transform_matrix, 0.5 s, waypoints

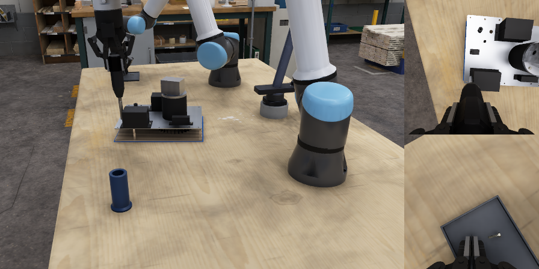R 499 -654 30, -18 -27 -95, -83 56 0, 2. L 548 77 243, -4 0 -100, -98 17 4, 34. Camera 562 1199 510, -22 -88 -41, -97 24 0
right matrix: -0.533 -0.826 -0.182 0.499 -0.782 0.564 -0.267 -0.654 0.323 -0.001 -0.946 0.030; gripper: 0.002
left matrix: -0.171 -0.984 -0.040 0.548 -0.985 0.171 -0.002 0.077 0.009 0.039 -0.999 0.243; gripper: 0.034

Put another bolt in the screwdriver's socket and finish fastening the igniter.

right matrix: -0.533 -0.826 -0.183 0.498 -0.782 0.564 -0.266 -0.655 0.323 0.002 -0.946 0.030; gripper: 0.000
left matrix: -0.171 -0.985 -0.033 0.548 -0.985 0.171 -0.006 0.077 0.012 0.031 -0.999 0.240; gripper: 0.024
